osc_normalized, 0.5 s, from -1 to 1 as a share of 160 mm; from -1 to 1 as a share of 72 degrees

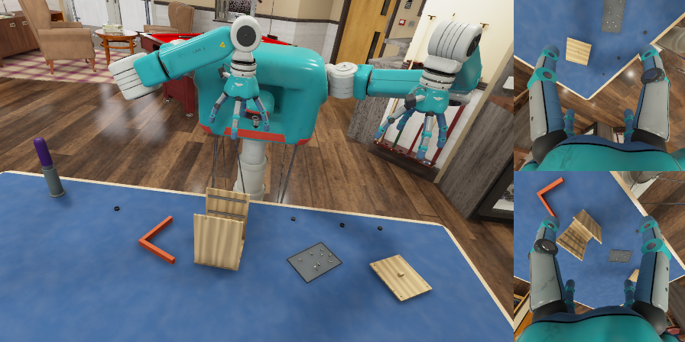R 354 -35 385, 0 0 -100, 4 100 0, 126, tips 0 -73 123, 72 0 123, 0 72 123, -72 0 123. L 409 375 427, 0 0 -100, -4 -100 0, 126, tips 0 73 123, 73 0 123, 0 -73 123, -73 0 123. Base. Camera 1036 32 695, -83 -1 -55, -8 99 11

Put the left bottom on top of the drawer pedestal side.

[0.003, 0.050, 0.002, 0.000, 0.002, 0.024, -1.00, 0.000, 0.000, 0.000, 0.000, 0.000, 0.000, 0.000, 0.000, 0.000, 0.000, 0.000, 0.000, -0.074, 0.060, -0.001, 0.001, 0.000, 0.022, -1.00, 0.000, 0.000, 0.000, 0.000, 0.000, 0.000, 0.000, 0.000, 0.000, 0.000, 0.000, 0.000, -0.010, 0.002, -0.004]
